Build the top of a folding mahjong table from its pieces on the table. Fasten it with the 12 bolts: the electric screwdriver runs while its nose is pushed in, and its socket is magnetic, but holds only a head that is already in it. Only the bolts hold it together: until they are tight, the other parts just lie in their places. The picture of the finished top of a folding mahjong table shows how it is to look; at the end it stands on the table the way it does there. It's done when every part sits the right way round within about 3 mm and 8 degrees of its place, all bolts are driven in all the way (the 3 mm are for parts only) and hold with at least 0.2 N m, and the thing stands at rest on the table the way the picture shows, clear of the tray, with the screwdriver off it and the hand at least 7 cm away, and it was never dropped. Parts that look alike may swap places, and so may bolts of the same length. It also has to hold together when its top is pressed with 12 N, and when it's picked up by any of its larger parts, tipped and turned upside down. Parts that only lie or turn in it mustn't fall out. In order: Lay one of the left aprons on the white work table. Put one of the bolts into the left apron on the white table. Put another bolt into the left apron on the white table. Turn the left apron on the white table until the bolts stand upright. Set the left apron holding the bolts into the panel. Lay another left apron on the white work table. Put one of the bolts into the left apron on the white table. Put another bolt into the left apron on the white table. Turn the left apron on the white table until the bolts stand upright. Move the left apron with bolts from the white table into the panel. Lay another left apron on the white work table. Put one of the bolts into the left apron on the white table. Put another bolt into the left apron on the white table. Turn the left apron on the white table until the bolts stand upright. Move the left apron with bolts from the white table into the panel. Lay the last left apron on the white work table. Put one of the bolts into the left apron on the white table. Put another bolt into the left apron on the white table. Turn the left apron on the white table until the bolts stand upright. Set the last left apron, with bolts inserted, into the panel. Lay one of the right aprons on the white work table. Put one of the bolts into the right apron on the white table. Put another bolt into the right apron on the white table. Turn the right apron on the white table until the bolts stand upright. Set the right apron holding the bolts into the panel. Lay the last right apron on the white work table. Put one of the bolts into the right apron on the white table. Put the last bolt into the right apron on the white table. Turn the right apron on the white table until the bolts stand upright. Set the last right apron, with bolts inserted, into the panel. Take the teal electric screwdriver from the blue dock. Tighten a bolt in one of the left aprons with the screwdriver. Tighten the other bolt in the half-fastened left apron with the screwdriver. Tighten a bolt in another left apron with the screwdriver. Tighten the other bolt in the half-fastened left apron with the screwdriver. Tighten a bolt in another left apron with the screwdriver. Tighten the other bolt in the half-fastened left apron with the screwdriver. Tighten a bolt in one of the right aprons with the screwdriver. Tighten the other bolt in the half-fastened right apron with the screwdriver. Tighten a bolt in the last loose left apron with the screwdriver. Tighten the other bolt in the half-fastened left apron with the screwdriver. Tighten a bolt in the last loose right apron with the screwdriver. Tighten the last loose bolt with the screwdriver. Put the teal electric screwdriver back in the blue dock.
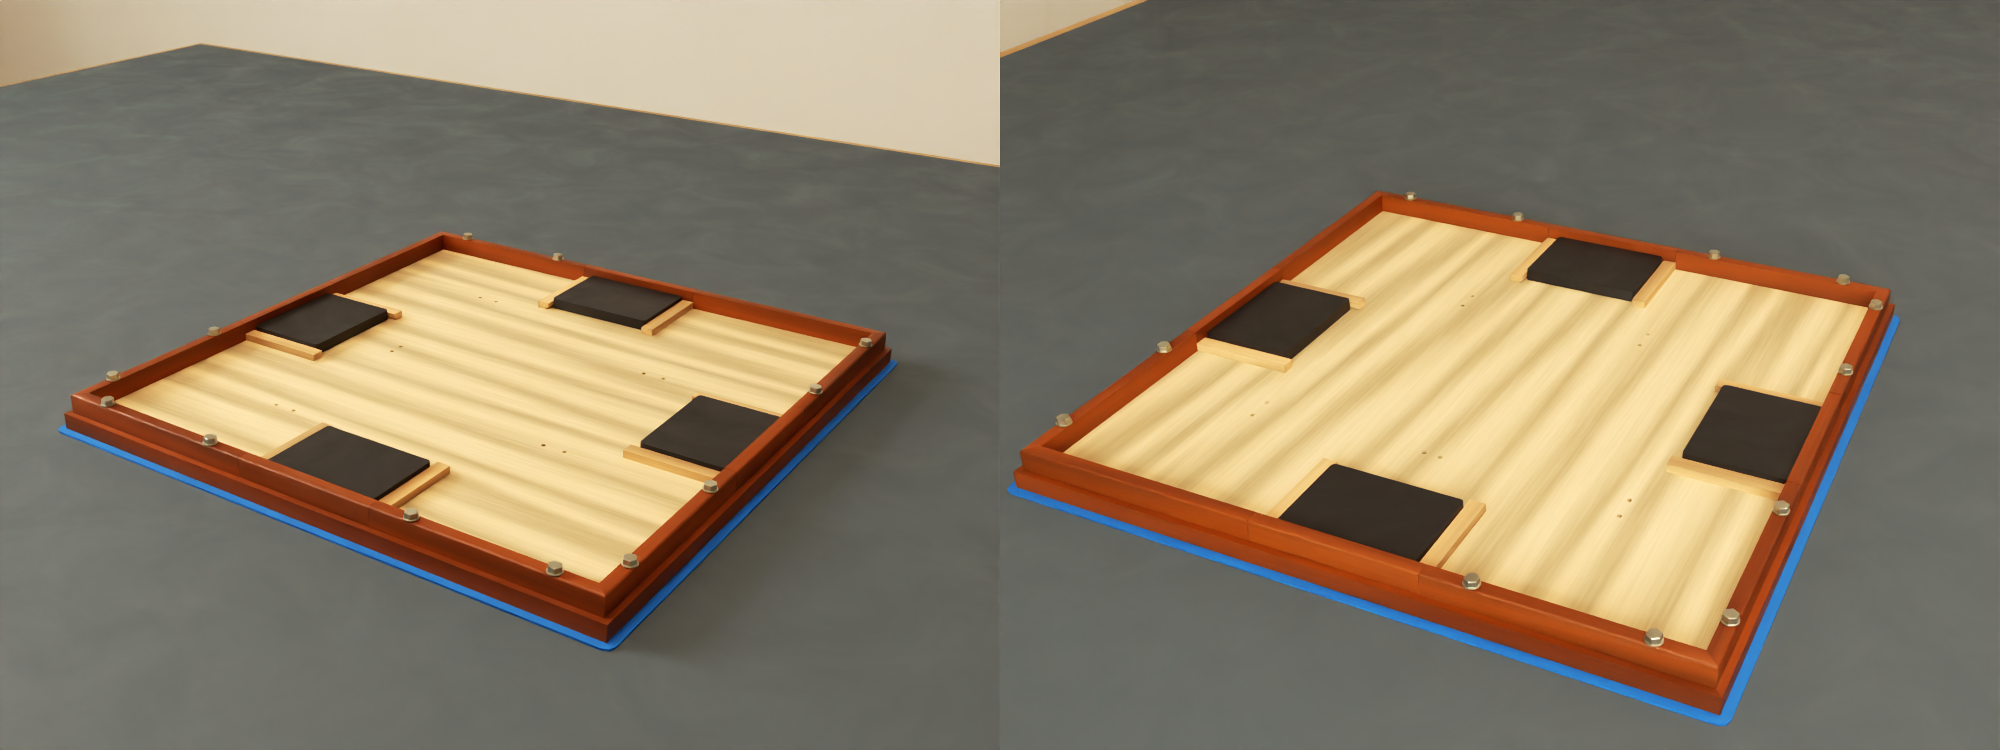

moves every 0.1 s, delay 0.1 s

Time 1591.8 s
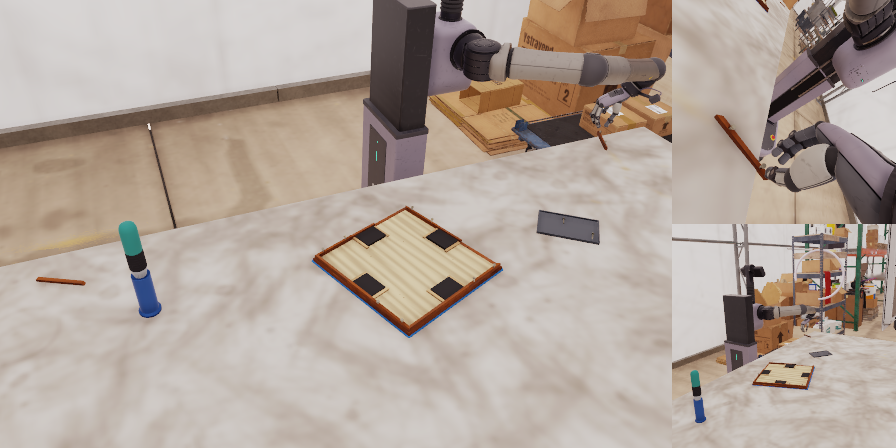C537 R707712666499600501400499507012t513527605i520552605m505552605r491534555e669653630

R497504485500505500500
R496505482500505500500
R496506483500505500500
R496508486
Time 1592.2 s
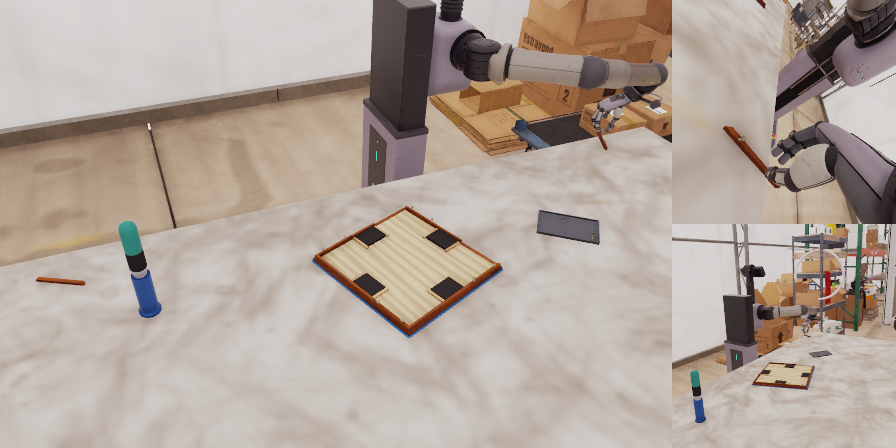C537 R706714661499600500401499513012t513527605i520552605m505552605r491534555e668653626

R497510489
R498511494
R499510497
R499508500
